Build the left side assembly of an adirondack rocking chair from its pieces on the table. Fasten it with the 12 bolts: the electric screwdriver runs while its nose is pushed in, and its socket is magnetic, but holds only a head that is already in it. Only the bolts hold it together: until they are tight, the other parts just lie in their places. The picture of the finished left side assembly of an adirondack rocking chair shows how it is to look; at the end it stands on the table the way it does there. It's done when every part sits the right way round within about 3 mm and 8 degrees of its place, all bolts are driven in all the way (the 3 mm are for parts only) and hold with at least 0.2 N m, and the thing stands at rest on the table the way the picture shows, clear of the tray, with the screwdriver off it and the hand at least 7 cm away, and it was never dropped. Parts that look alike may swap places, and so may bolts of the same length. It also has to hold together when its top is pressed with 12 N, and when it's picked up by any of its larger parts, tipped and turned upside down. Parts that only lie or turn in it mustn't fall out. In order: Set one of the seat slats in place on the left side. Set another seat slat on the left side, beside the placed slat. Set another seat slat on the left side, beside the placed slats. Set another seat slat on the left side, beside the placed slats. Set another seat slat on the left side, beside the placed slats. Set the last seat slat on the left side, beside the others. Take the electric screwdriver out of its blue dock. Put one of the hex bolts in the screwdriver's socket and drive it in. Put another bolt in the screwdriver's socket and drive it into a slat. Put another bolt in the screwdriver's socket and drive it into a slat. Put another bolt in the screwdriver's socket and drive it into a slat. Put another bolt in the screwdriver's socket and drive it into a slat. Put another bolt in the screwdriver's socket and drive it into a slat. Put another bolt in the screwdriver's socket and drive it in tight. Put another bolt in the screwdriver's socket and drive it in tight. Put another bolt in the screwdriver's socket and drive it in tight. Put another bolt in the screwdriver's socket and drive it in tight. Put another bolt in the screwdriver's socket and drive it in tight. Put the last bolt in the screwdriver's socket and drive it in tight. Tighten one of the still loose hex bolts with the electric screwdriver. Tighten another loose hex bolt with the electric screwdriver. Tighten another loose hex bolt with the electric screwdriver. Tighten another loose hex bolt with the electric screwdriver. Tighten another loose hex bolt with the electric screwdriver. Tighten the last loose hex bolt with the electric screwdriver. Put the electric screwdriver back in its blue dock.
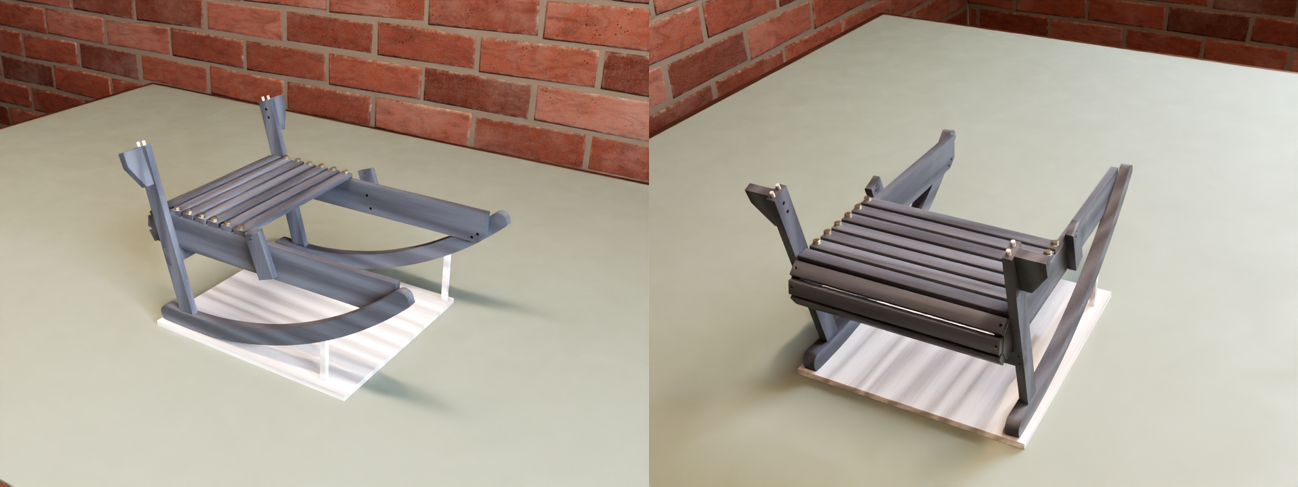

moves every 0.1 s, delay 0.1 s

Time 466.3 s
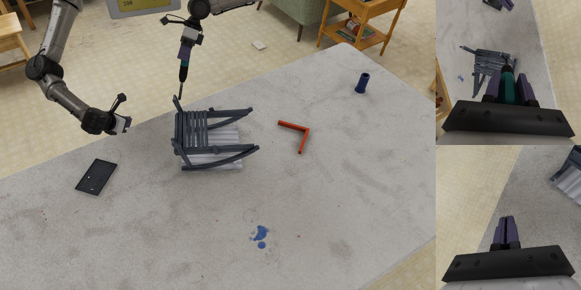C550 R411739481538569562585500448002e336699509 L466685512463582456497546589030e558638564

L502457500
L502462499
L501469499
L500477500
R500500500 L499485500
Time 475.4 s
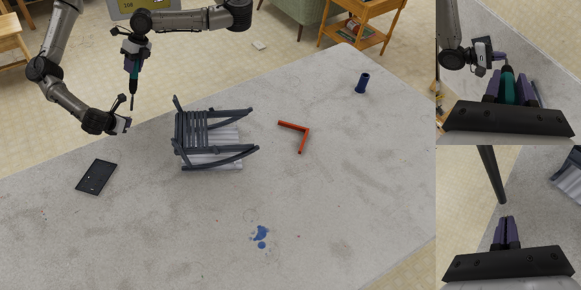C550 R411739481538569562585500448002e336699509 L420693502466591475557541571030e516653526

L497506496
L496509496
L497509496
L498508495
L498505496
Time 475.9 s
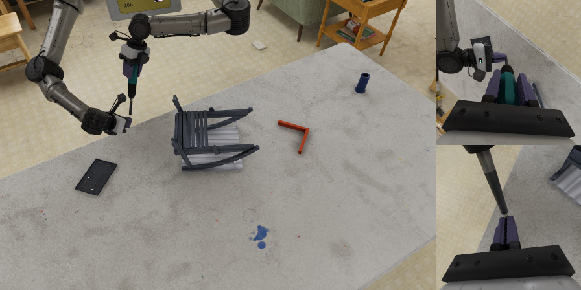C550 R411739481538569562585500448002e336699509 L418698499466591475557541571030e515656526

R500499499 L498503498
L499501499499500500500
hold
hold
L500500500
L499500501
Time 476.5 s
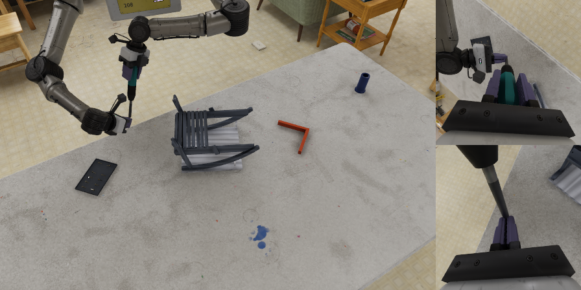C550 R411739481538569562585500448002e336699509 L418699499466591475557541571030e514656526

hold
L499500499
hold
hold
hold
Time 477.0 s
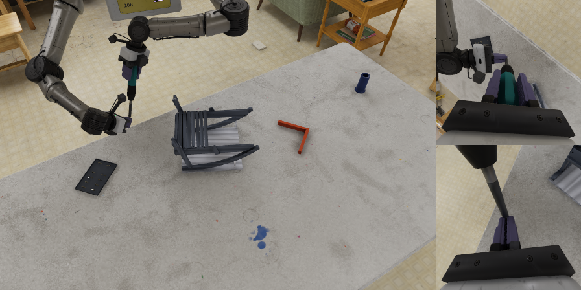C550 R411739481538569562585500448002e336699509 L418699499466591475557541571030e514656525

L500501500
hold
hold
hold
L500501499
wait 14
L500501499500498501500
L500501499501496501500
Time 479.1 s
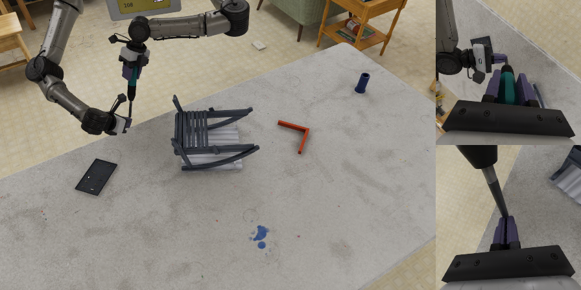C550 R411739481538569562585500448002e336699509 L418699499466591475556541572030e514657526

L500501499501497501500
hold
R500500500501500500490 L500499500499503499500
L500500500498506497500
R500500500 L500500501498507497500
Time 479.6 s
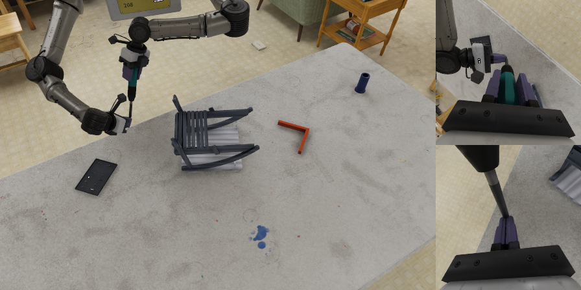C550 R411739481538568562585500448000e336699509 L418700499467591475558540571030e514656525

L500499500498506498500
L500499500
hold
hold
R500500500500500500507
hold
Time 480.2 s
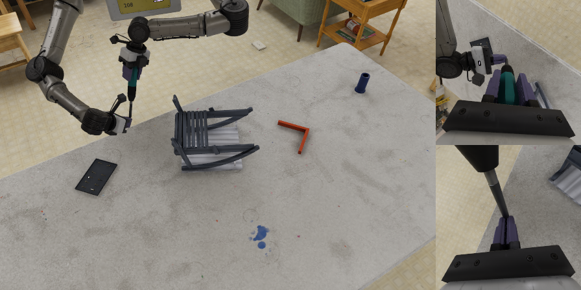C550 R411739481538568562585500448002e336699509 L418700499467591476562540567030e514656525

hold
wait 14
R500500500500500500515
R500501500500500500514
hold
hold
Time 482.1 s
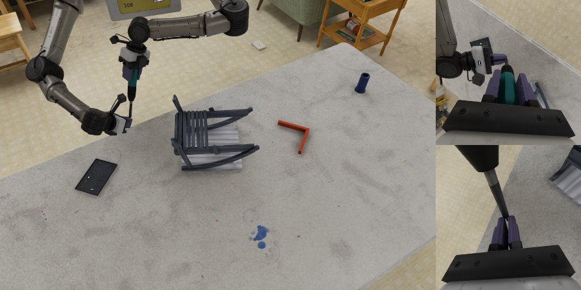C550 R411739481538568562585500448015e336700509 L418700499467591476562540567030e514656525

hold
hold
hold
hold
hold
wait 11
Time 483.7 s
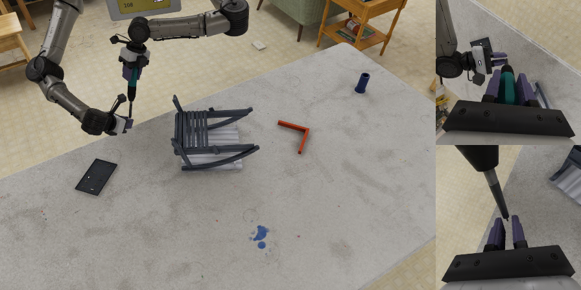C550 R411739481538568562585500448016e336700509 L418700499467591476562540567030e514656525

hold
hold
hold
hold
hold
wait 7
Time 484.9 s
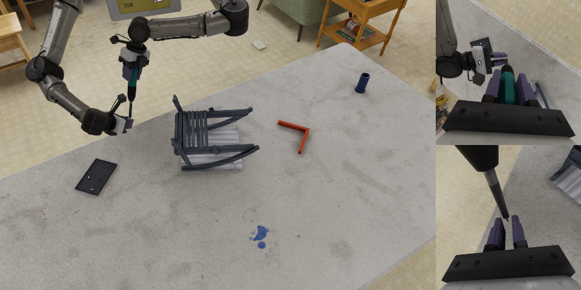C550 R411739481538568562585500448016e336700509 L418700499467591476562540567030e514656525

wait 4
R500499499 L501498500
R499498498 L501497500
R498497494499499500500 L502494501
R495495488498498500497 L503492502
R494495481497495499500 L507490500501498499500
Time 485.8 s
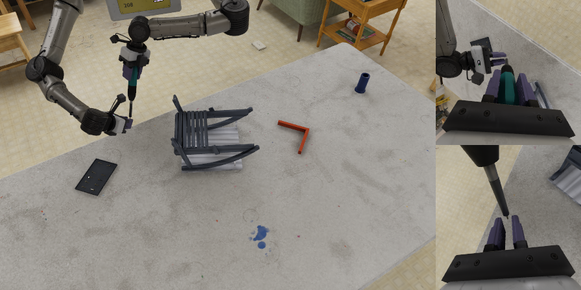C550 R410738479537569562586500449016e337698508 L419698500467591476562540567030e515655526

R493496474495491498500 L513489497502495499500
R494500466491486497500 L520488493504491498500e511488505
R495504458487480495500e533481482 L527490489506488497500
R495506456485477494497 L532490486507486497500
R496506457484476494500 L536490484508485497500
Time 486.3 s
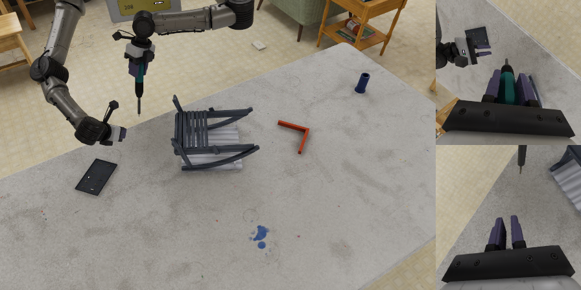C550 R406738462526576559596488473010e351690500 L429693497474594479553532579030e521648528

R496511463484476495500 L537492485509484498500
R496510467484475495500 L537489487509483498500
R494510470484474495500 L540488487510483498500
R493509472483474494500 L543486488511482499500
R492509476482474494503 L541487491510483500500
